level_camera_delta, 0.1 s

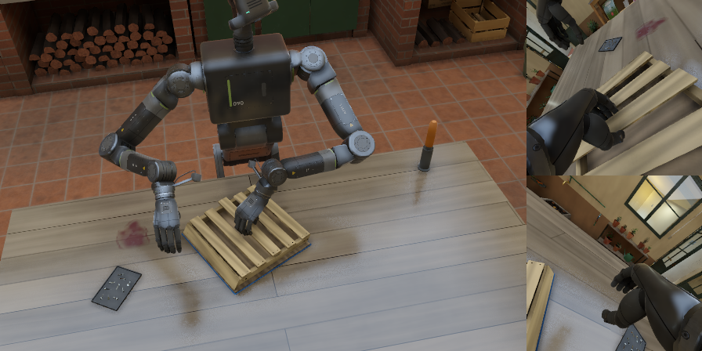R -313 1243 1043, 5 96 -26, 16 -26 -95, 48, tips 15 15 124, 21 78 125, 4 78 126, -12 79 121, -28 81 109. L -107 1348 1201, 0 100 1, 81 0 59, 30, tips 15 -23 124, 21 -68 125, 4 -68 125, -12 -68 122, -28 -65 109. Base. Camera 1415, -3 68 73, 100 4 0

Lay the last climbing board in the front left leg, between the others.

R500500500500500500500t500500500i500500500m500500500r500500500l501500500 L503508502500501500485t500486497i500507499m500505498r499502500l500500500 B500500500
